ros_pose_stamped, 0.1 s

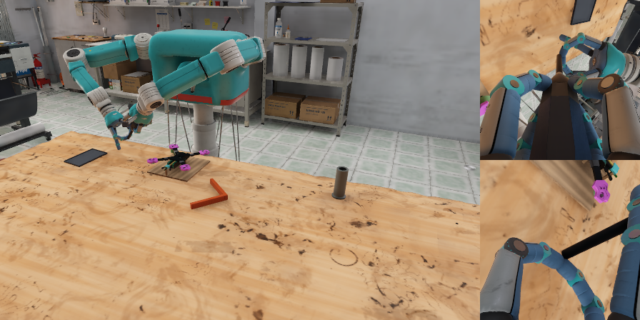R 421 -132 94, 12 66 -74, 99 -17 0, 0, tips 0 -5 109, 86 0 117, 0 4 109, -86 0 116. L 462 -45 187, -33 -66 -67, 72 -64 28, 27, tips 0 20 122, 20 0 121, 0 -20 122, -20 0 122. Base. Camera 1450 790 635, -83 -34 -44, -38 93 0
right_pose: {position: {x: 0.4213, y: -0.1323, z: 0.0940}, orientation: {x: -0.715, y: -0.601, z: -0.274, w: 0.230}}
right_gripper: {position: 0.0000}
right_thumb: {thumb_x: 0.0000, thumb_y: -0.0050, thumb_z: 0.1086}
right_index: {index_x: 0.0856, index_y: 0.0000, index_z: 0.1169}
right_middle: {middle_x: 0.0000, middle_y: 0.0036, middle_z: 0.1092}
right_ring: {ring_x: -0.0857, ring_y: 0.0000, ring_z: 0.1165}
left_pose: {position: {x: 0.4623, y: -0.0451, z: 0.1870}, orientation: {x: 0.855, y: 0.324, z: -0.298, w: 0.275}}
left_gripper: {position: 0.0267}
left_thumb: {thumb_x: 0.0000, thumb_y: 0.0200, thumb_z: 0.1215}
left_index: {index_x: 0.0205, index_y: 0.0000, index_z: 0.1215}
left_middle: {middle_x: 0.0000, middle_y: -0.0201, middle_z: 0.1219}
left_ring: {ring_x: -0.0196, ring_y: 0.0000, ring_z: 0.1218}
base: {forward: 0.0000, left: 0.0000, turn_left: 0.000}

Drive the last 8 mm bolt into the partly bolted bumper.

right_pose: {position: {x: 0.4212, y: -0.1321, z: 0.0939}, orientation: {x: -0.715, y: -0.601, z: -0.274, w: 0.229}}
right_gripper: {position: 0.0091}
right_thumb: {thumb_x: 0.0000, thumb_y: -0.0102, thumb_z: 0.1110}
right_index: {index_x: 0.0935, index_y: 0.0000, index_z: 0.1111}
right_middle: {middle_x: 0.0000, middle_y: 0.0116, middle_z: 0.1106}
right_ring: {ring_x: -0.0957, ring_y: 0.0000, ring_z: 0.1085}
left_pose: {position: {x: 0.4622, y: -0.0450, z: 0.1879}, orientation: {x: 0.854, y: 0.323, z: -0.299, w: 0.277}}
left_gripper: {position: 0.0117}
left_thumb: {thumb_x: 0.0000, thumb_y: -0.0044, thumb_z: 0.1061}
left_index: {index_x: -0.0145, index_y: -0.0030, index_z: 0.0965}
left_middle: {middle_x: 0.0010, middle_y: 0.0159, middle_z: 0.0959}
left_ring: {ring_x: 0.0152, ring_y: -0.0030, ring_z: 0.0958}
